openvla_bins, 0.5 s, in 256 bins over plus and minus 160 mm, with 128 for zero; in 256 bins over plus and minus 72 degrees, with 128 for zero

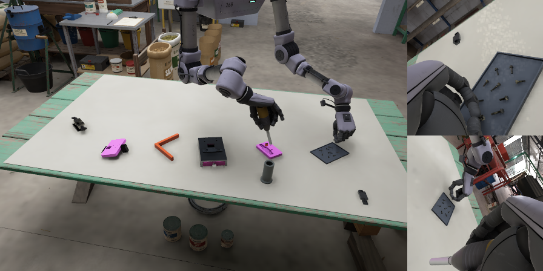R 235 -45 1092, 33 89 31, 88 -41 24, 25, tips 15 22 124, 22 63 126, 5 60 125, -11 55 122, -36 83 110. L 608 26 1350, -2 81 58, -3 -58 81, 0, tips 16 -40 107, 21 -52 109, 5 -44 64, -12 -42 57, -28 -39 52. Base. Camera 827, 1 -82 -58

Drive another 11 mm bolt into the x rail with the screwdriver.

128 128 128 128 128 128 27 128 128 128 128 128 128 128 128 128 128 128 128 128 128 128 128 128 128 128 128 128 1 128 128 128 128 129 127 128 128 128 128 128 128 128 128 128 128 128 128
